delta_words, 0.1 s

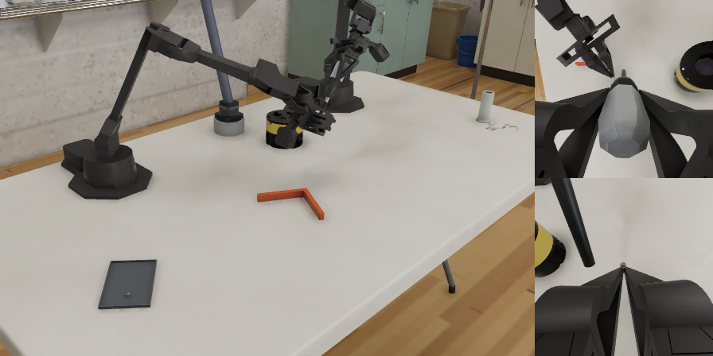R 157 586 1434, 46 75 49, 73 0 -68, 2. L 199 459 1530, -38 82 -42, -29 33 90, 33. Camera 703, 1 45 89, 100 -2 0

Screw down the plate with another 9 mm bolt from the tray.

R tipaway 0 close 2 L left 3 down 1 away 1 tipaway 0 close 4
